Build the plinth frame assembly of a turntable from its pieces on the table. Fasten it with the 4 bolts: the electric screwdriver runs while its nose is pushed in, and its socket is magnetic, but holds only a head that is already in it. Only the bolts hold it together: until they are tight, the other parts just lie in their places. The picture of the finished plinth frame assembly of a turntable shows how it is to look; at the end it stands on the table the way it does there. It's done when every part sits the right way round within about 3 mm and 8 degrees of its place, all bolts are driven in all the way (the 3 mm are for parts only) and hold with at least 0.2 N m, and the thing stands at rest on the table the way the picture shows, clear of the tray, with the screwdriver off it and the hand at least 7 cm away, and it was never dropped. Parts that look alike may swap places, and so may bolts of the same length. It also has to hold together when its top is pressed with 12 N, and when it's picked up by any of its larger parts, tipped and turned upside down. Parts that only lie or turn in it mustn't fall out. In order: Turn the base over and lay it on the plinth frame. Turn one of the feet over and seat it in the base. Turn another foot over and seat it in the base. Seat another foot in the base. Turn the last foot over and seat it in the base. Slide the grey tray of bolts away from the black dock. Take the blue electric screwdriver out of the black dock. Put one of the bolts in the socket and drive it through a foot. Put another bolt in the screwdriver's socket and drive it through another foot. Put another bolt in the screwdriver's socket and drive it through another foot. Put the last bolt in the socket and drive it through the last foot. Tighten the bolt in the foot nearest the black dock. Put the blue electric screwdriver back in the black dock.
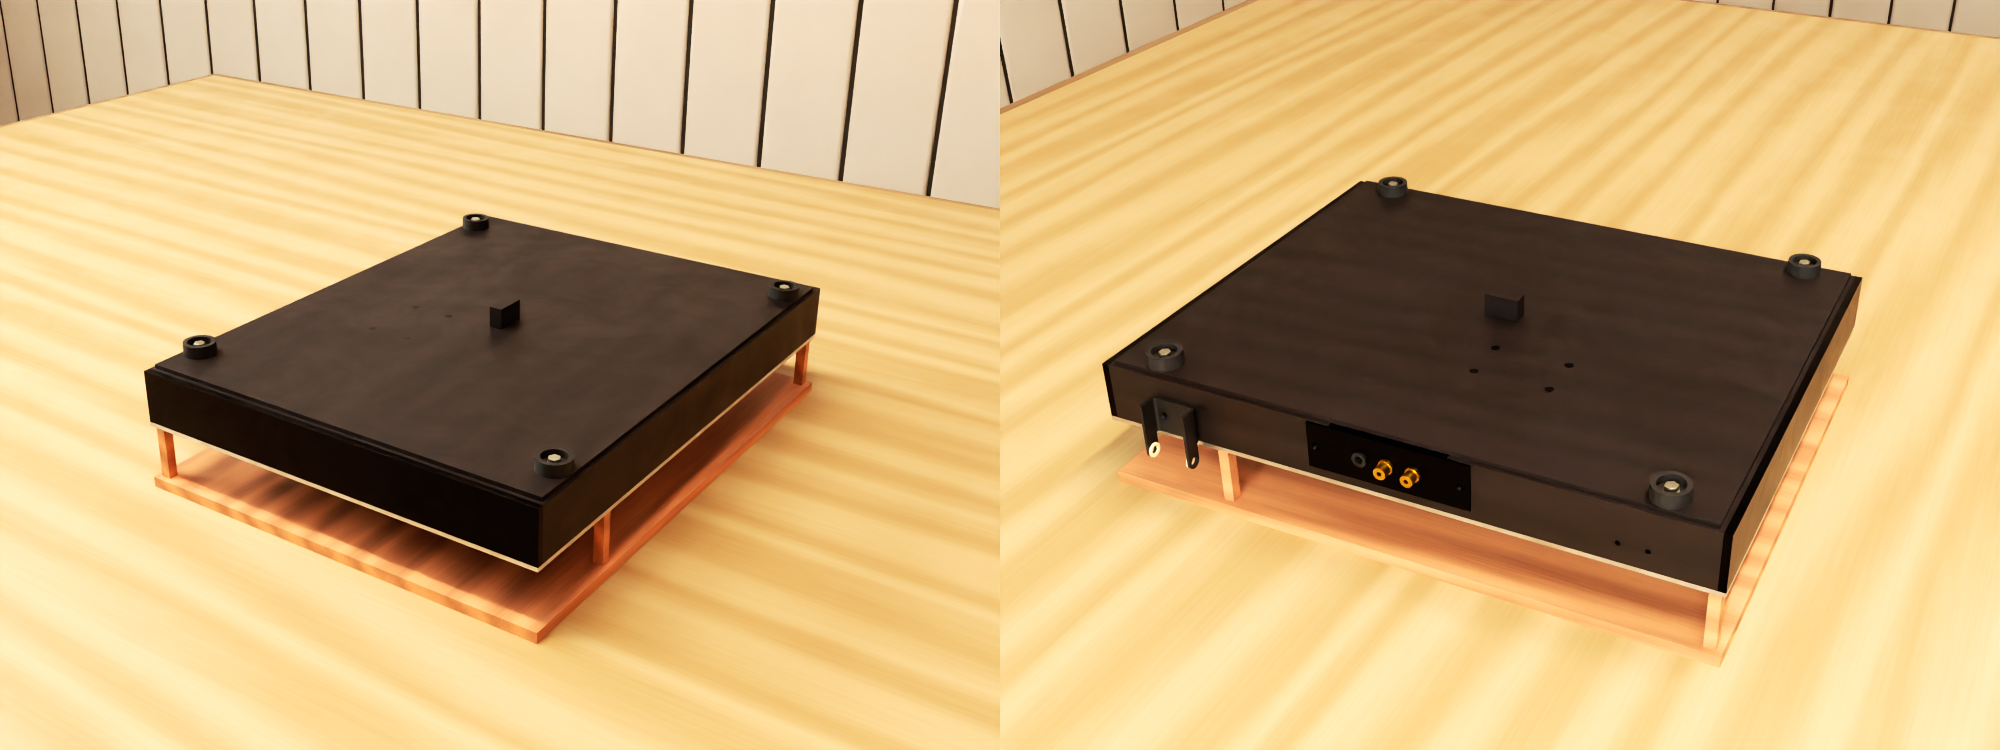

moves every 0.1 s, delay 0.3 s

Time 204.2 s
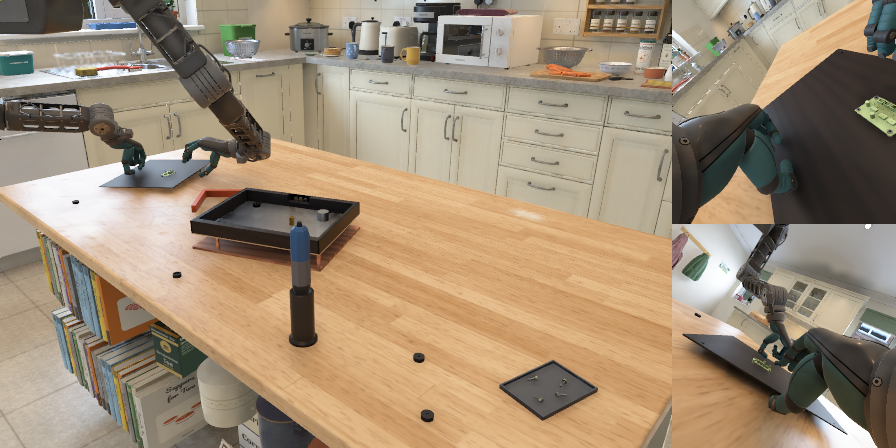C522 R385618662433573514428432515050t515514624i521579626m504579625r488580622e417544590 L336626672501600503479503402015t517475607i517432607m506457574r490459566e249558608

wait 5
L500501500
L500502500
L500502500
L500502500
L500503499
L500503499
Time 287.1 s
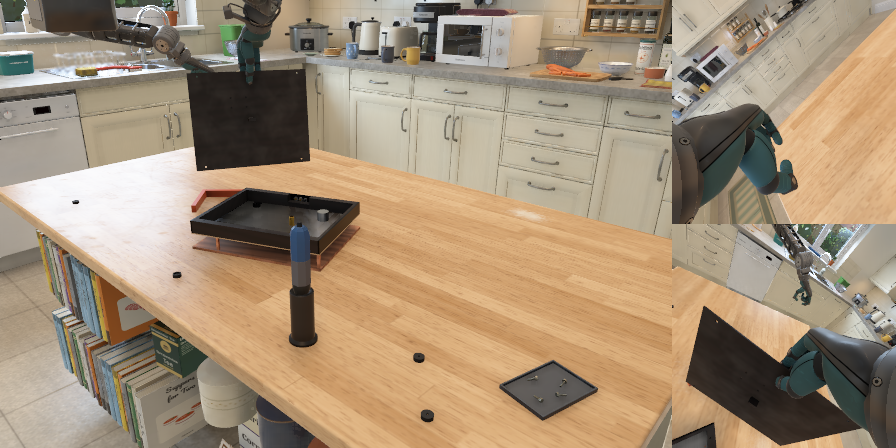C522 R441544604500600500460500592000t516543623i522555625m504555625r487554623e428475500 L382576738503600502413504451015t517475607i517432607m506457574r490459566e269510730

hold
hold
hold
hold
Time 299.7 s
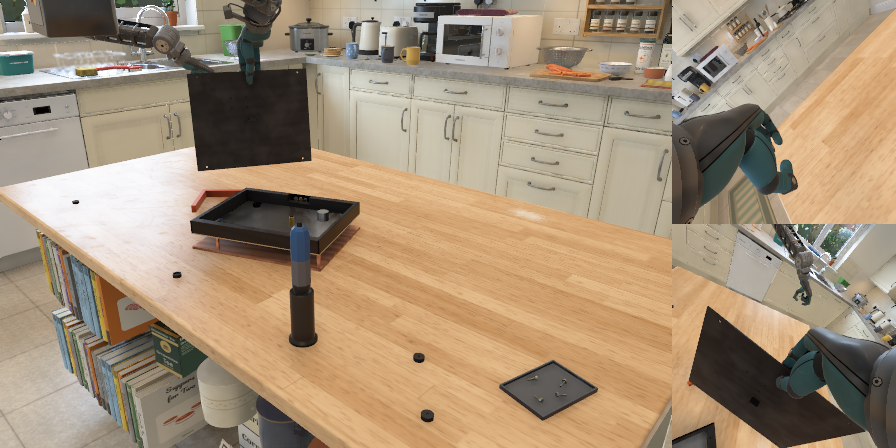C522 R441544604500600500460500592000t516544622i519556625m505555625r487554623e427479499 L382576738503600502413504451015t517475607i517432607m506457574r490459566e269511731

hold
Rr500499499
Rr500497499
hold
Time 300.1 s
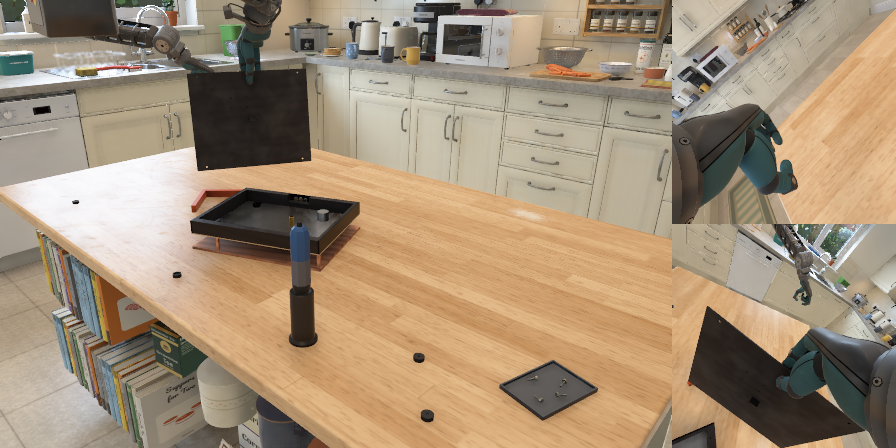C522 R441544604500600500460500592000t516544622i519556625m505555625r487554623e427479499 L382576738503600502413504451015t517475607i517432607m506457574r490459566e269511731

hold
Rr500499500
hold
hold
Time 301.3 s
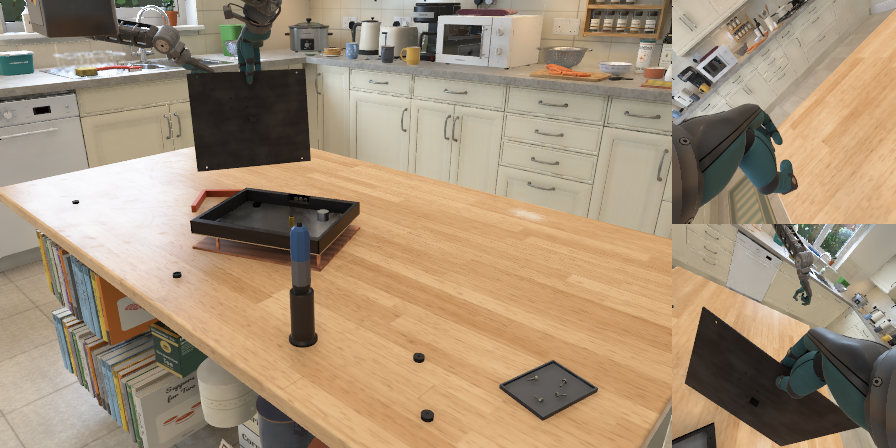C522 R441544604500600500460500592000t516544622i522555625m505555625r486554624e427479499 L382576738503600502413504451015t517475607i517432607m506457574r490459566e269511731

Rr500497499
Rr500496499
Rr500497499
Rr501498499
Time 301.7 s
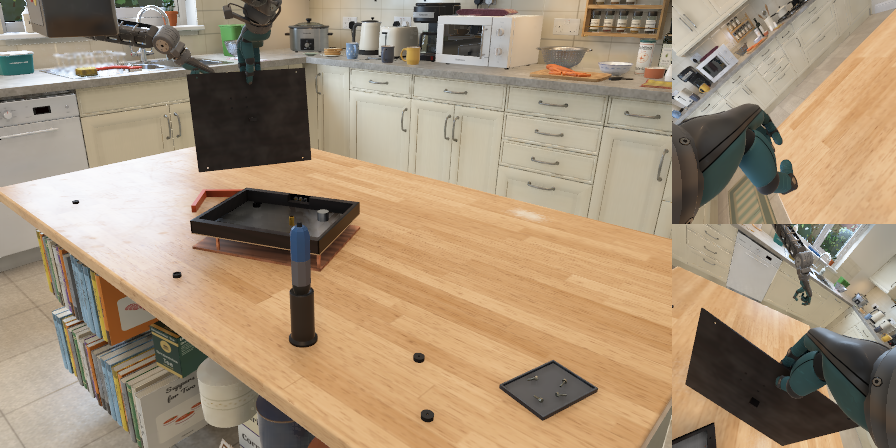C522 R441544604500600500460500592000t516544622i522555625m505555625r487555624e427479499 L382576738503600502413504451015t517475607i517432607m506457574r490459566e269511731

Rr501499500
hold
Rr500498499
hold
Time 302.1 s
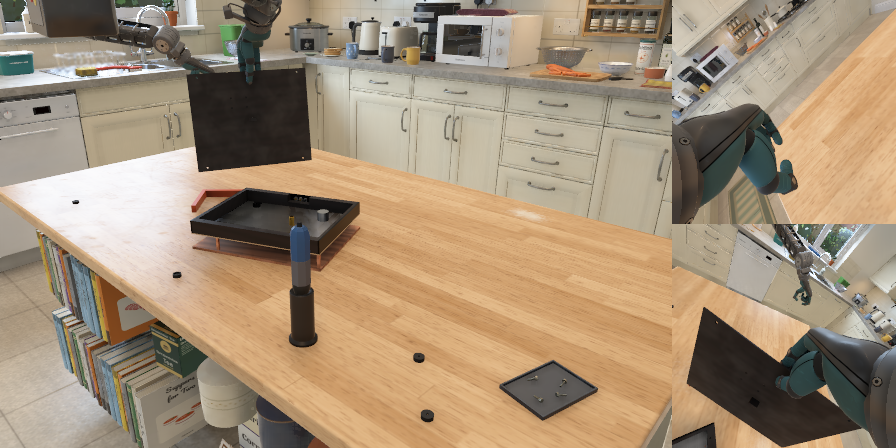C522 R441544604500600500460500592000t516544622i522555625m505555625r487554623e427479499 L382576738503600502413504451015t517475607i517432607m506457574r490459566e269511731

hold
hold
hold
hold
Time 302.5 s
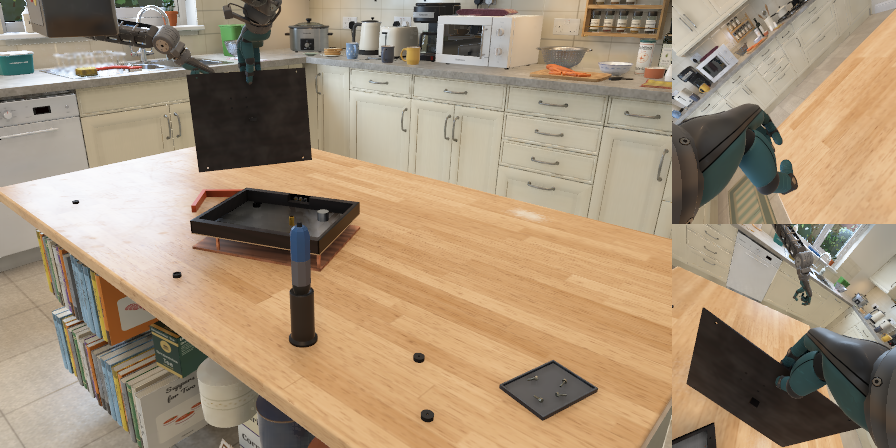C522 R441544604500600500460500592000t516544622i522555625m505555625r487554623e427479499 L382576738503600502413504451015t517475607i517432607m506457574r490459566e269511731

hold
hold
Rr501497499
hold
hold
hold
Rt502517492r500498499
Ri498486494
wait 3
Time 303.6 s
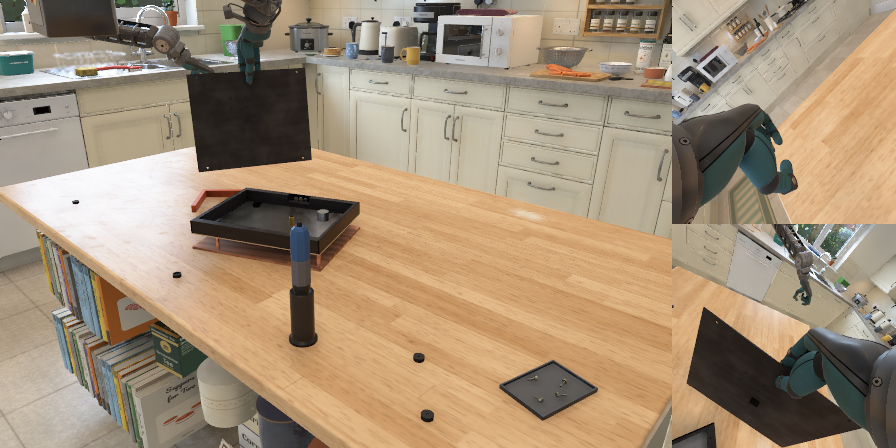C522 R441544604500600500460500592000t517544622i522555625m505555625r487554623e427479499 L382576738503600502413504451015t517475607i517432607m506457574r490459566e269511731

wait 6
Rr501497499
hold
hold
Rr500498499
hold
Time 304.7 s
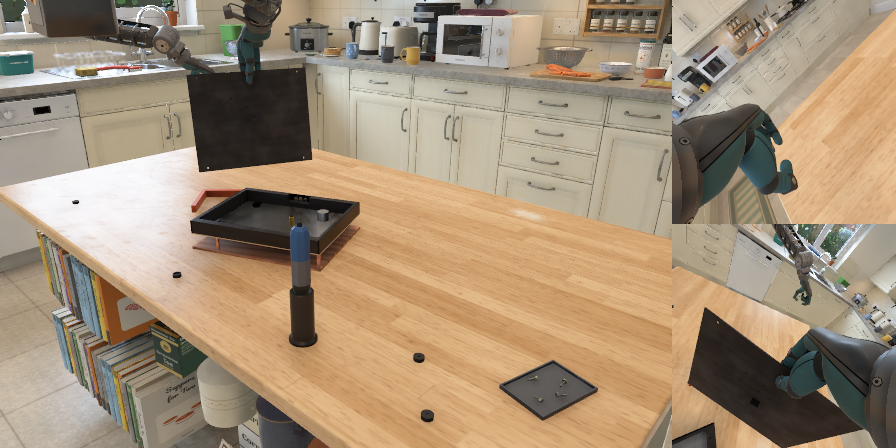C522 R441544604500600500460500592000t516544622i521555625m505555625r487554623e427479499 L382576738503600502413504451015t517475607i517432607m506457574r490459566e269511731

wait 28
R501500501
R503499502500501500500t501516492
R506498503500502499500
R509497503501503499500
R511497504501503499500
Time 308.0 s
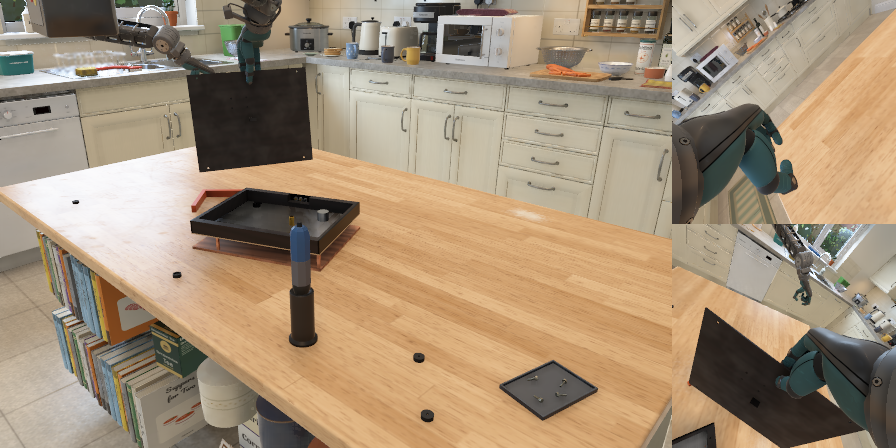C522 R441544604500600500460500592000t516544622i521556625m505555625r487553623e427479499 L382576738503600502413504451015t517475607i517432607m506457574r490459566e269511731

R514497505501504500500
R517496506502505499500
R519495505502507499500e501511501
R521495503502508499500e499514501 Le500500500
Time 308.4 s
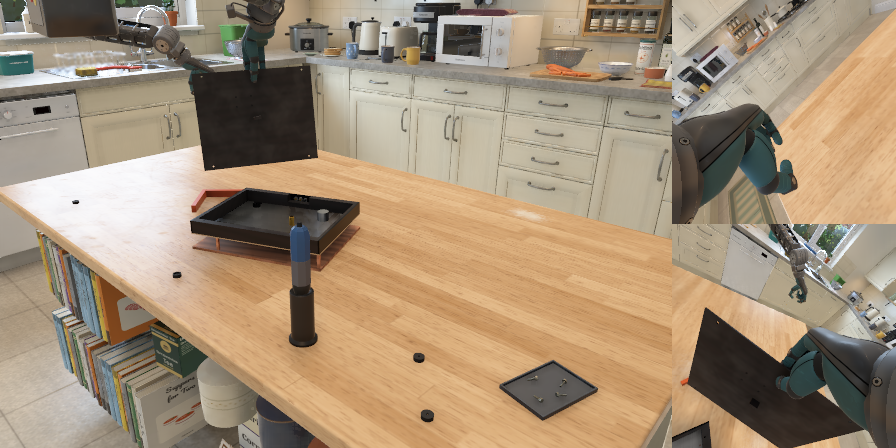C522 R444544605501600501463500593000t516544622i521555625m505555625r487553623e428480500 L382576738503600502413504451015t517475607i517432607m506457574r490459566e269511731

R523495502502509500500e498516500
R529495499503512500500e496516499
R533499495503514501500e494521498
R532494492503514500500e493515497
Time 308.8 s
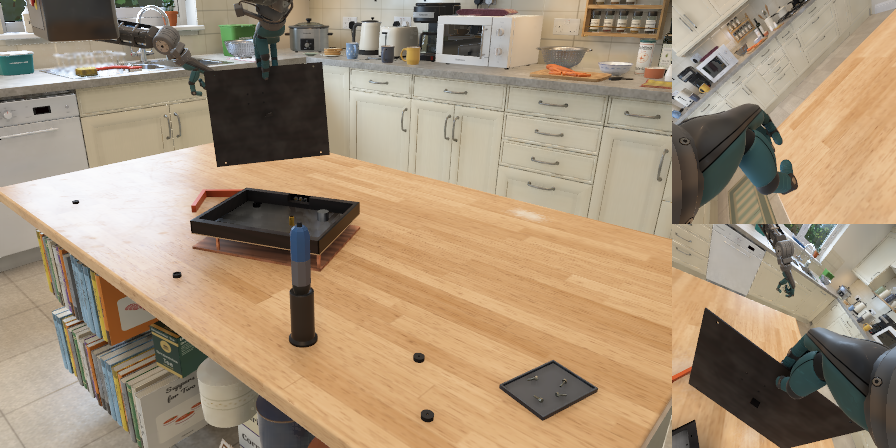C522 R451541607502600503471498596000t516544622i521555625m505555625r487553623e429485500 L382577738503600502413504451015t517475607i517432607m506457574r490459566e269511731

R532493488502514500500e491511496
R531496483502515501500
R531496479502516501500e488511494
R531497475501516500500e487508492
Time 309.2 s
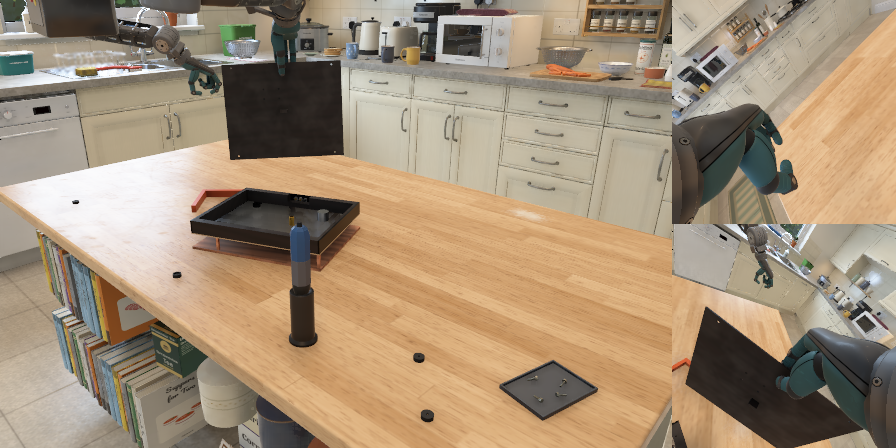C522 R463539606502600507488494599000t516544622i521555625m505555625r487553623e427491500 L382576738503600502413504451015t517475607i517432607m506457574r490459566e269510731

R530496472500516500500e487506492
R527496469500515500500e486505492
R524497469500514501500e486504493
R521497469500513501500e487503493
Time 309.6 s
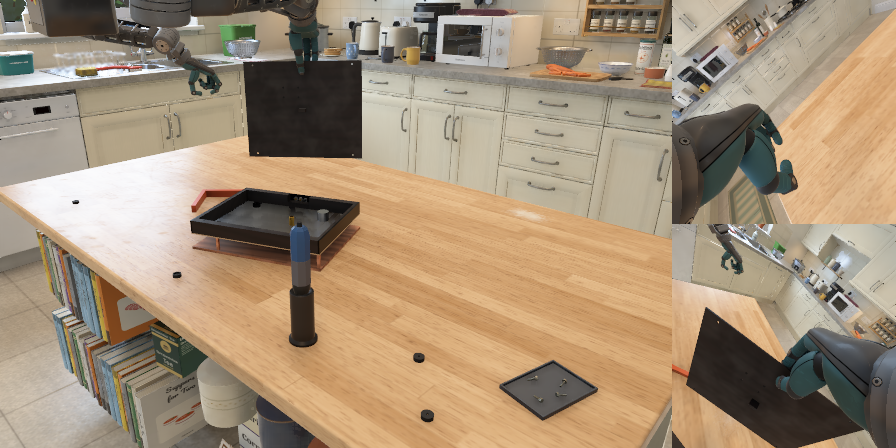C522 R476538598503600509510491599000t516544622i521555625m505555625r487553623e422495497 L382577738503600502413504451015t517475607i517432607m506457574r490459566e269511731

R519497471500512500500e488501494
R514498474499510500500e490501494
R511497479499508500500
R508499484499506500500e494500497
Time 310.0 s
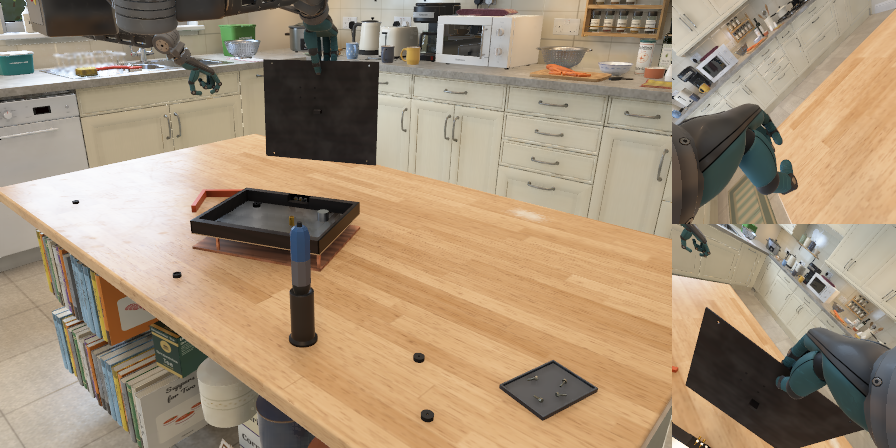C522 R486536585503600509530491595000t516544622i521555625m505555625r487553623e416497495 L382576738503600502413504451015t517475607i517432607m506457574r490459566e269510731

R505498490500504500500
R502499495
R501500499
hold
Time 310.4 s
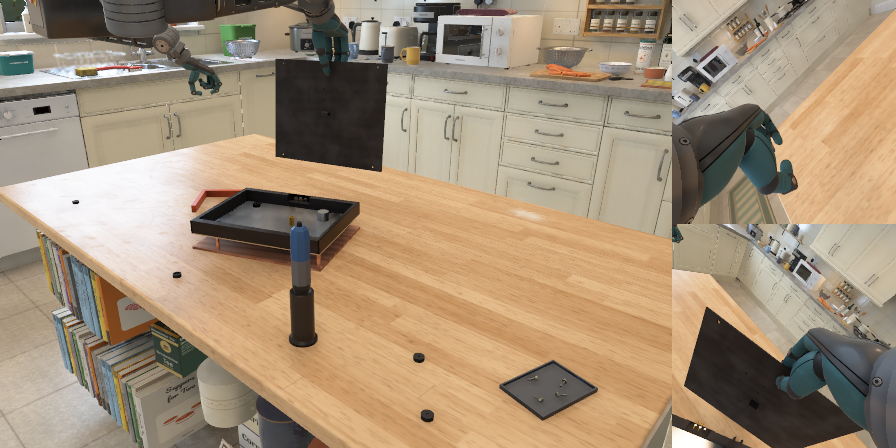C522 R491536576504600508541491591000t516544622i521555625m505555625r487553623e413498493 L382576738503600502413504451015t517475607i517432607m506457574r490459566e269511731

hold
hold
hold
hold
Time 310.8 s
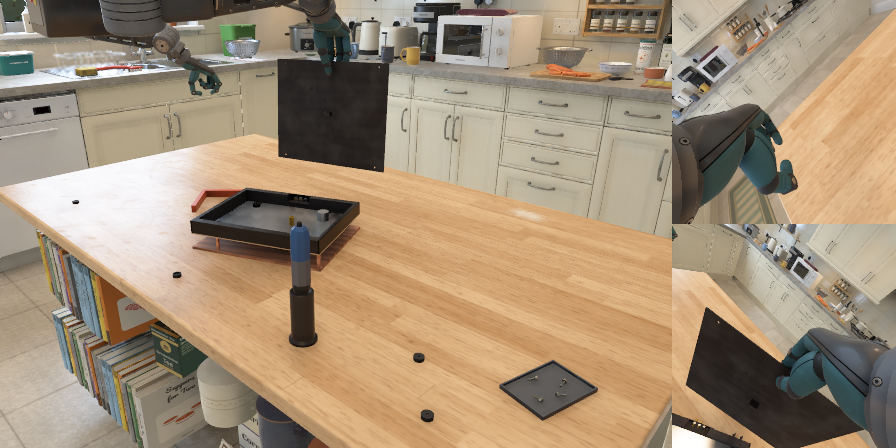C522 R492536575504600508543491590000t516544622i521555625m505555625r487553623e412498492 L382576738503600502413504451015t517475607i517432607m506457574r490459566e269511731

hold
hold
hold
R501499499500501500500 L500499500
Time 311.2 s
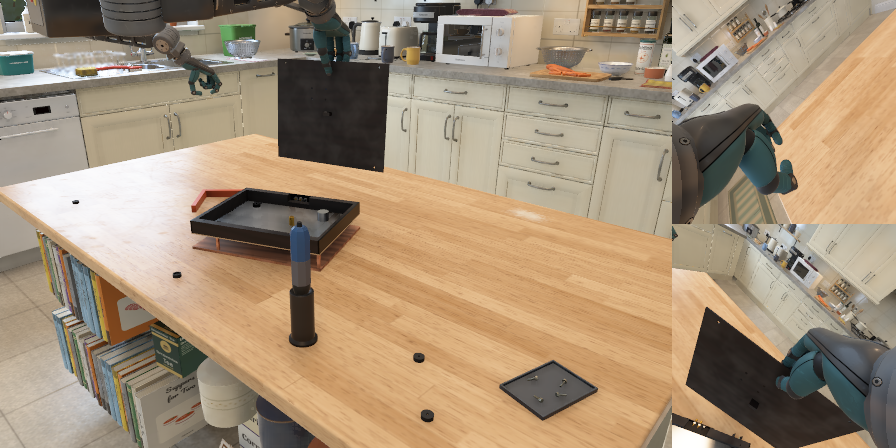C522 R492536575504600508543491590000t516544622i521555625m505555625r487553623e412498492 L382576738503600502413504451015t517475607i517432607m506457574r490459566e269511731

R505499496500503500500 L501495500
R510498491500505499500r501497499 L503488501500499500500
R518496484501509499500 L506477503500498500500
R526495478502513498500 L508467504500497501500
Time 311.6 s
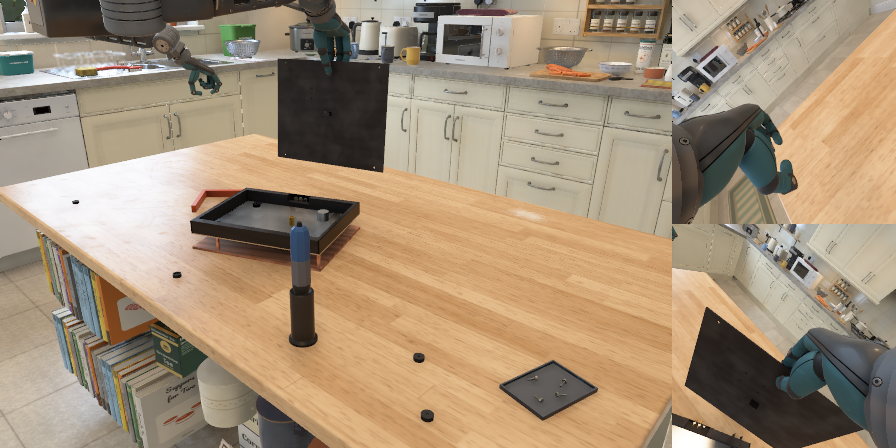C522 R492536575504600508543491590000t516544622i521555625m505555625r487553623e412498492 L382576738503600502413504451015t517475607i517432607m506457574r490459566e269511731

R533495472502516498500r500498499e499499499 L508457505500496501500
R536495467502518497500 L509452506499496501500
R536495463503519497500 L509451506499496500500
R534495462503520496500 L510453507499496500500
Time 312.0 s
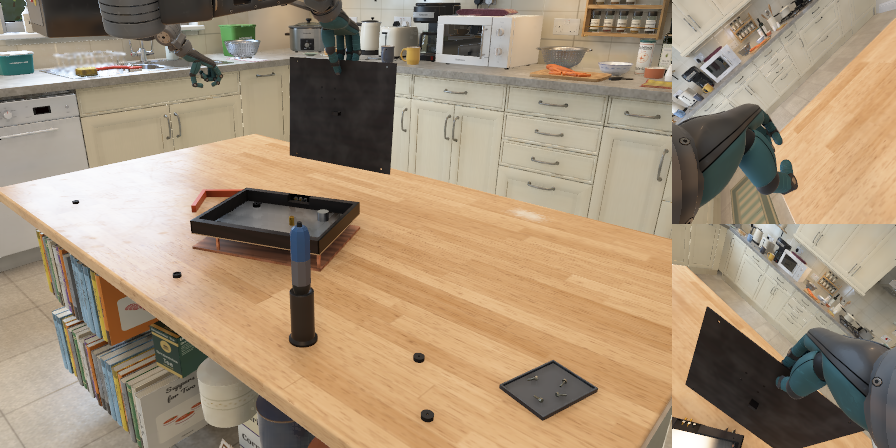C522 R499534569506599509553489584000t516544622i521555625m505555625r488553623e412499492 L384568739503600502414503449015t517475607i517432607m506457574r490459566e271508733

R532494461502520496500e497500499 L511453506500496501500
R530494460502519495500 L512452505500496501500
R528494458502519495500 L512451505500496501500
R524496455502519495500 L510451506499496501500
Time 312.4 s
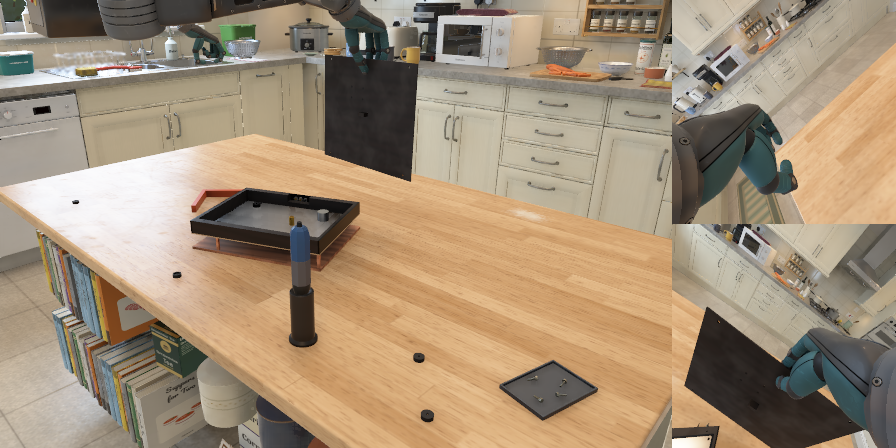C522 R513533555513599510573484567000t516544622i521555625m505555625r487553623e411499492 L387548742503600501417503444015t517475607i517432607m506457574r490459566e274504737

R521495454502519495500e495503498 L511449506499496501500
R520495452501519494500 L512450507500496501500
R519496451501519494500 L512451507500496501500
R517496451501519494500 L511452508500496500500
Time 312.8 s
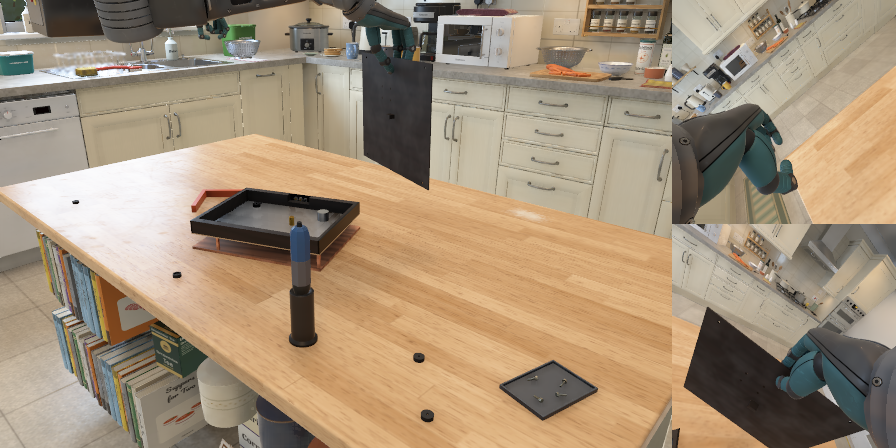C522 R525530537521597509587477544000t516544622i521555625m505555625r487553623e410500492 L392529744501600501420501439015t517475607i517432607m506457574r490459566e284506740

R514497451500519494500e496502500 L509457507500497500500
R512497450499518494500 L507465506500497500500
R508499449499518494500t502516493 L505476505
R504502448499517494500 L503485504500498501500e511491504
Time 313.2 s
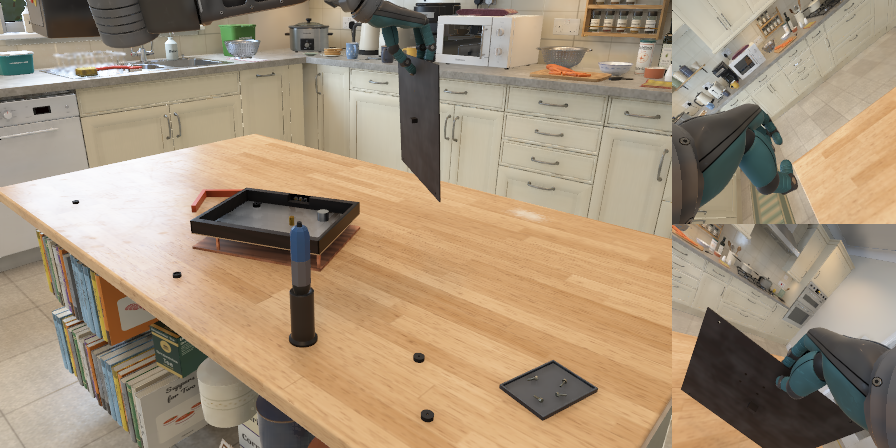C522 R533529517530595504593469519000t516544622i521555625m505555625r487553623e409502492 L396508747500600500424500435015t517475607i517432607m506457574r490459566e300507744

R501501447499517493500 L501492502
R501500447498517493500e495507500 L501497501500500500500
R500500446498516494500
R499501446497516495500
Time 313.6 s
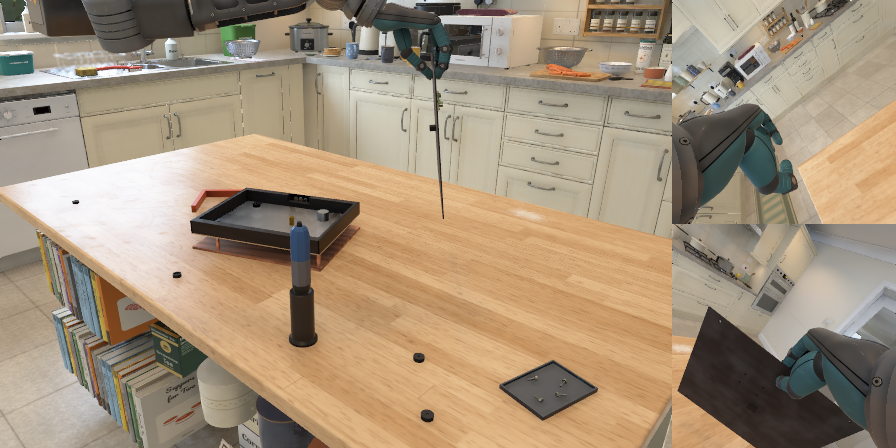C522 R537528496538592495592462496000t516544622i521555625m505555625r487553623e407504492 L399497749500600500426500433015t517475607i517432607m506457574r490459566e308503746

R498500448497516495500
R498499450497515494500
R495499450497515494500
R492500450496515495500e502505503
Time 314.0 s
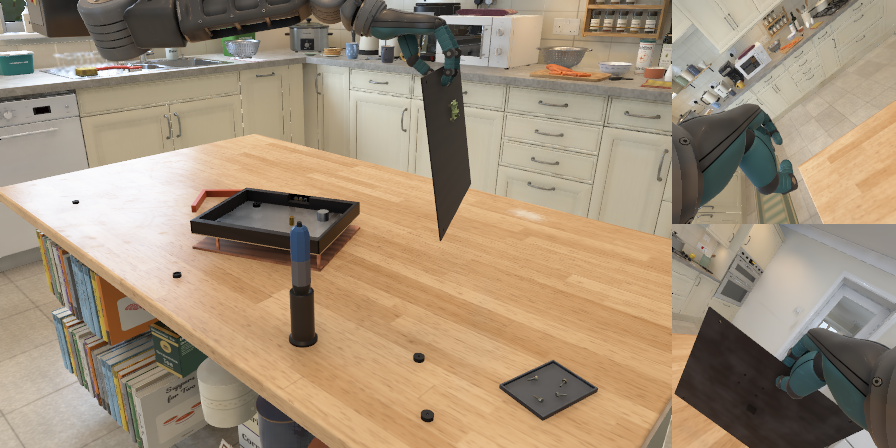C522 R537528476543589485587455479000t516544622i521555625m505555625r487553623e406507492 L399497749500600500426500433015t517475607i517432607m506457574r490459566e309502747

R492501450496515495500
R495501451495515495500
R496501456496513496500
R497501464496511497500
